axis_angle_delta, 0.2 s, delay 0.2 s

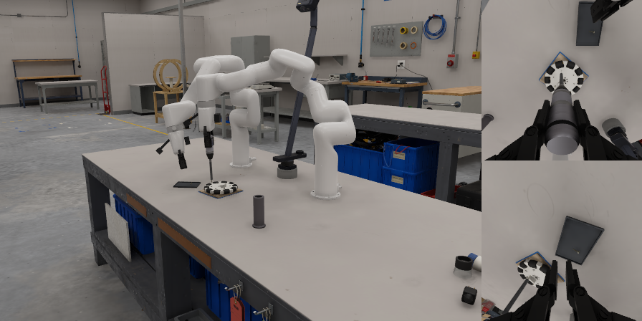R 484 -174 868, -4 32 -95, -45 -85 -27, 12. L 429 -10 993, -3 1 -100, -67 -74 2, 34. Camera 1298 1582 1344, -53 -82 -24, -84 55 -2

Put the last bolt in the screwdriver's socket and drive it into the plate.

right position: -1.0 0.4 -0.6; rotation: -0.05 0.15 -0.99 17.7
left position: 0.0 0.0 0.1; gripper: 0.0
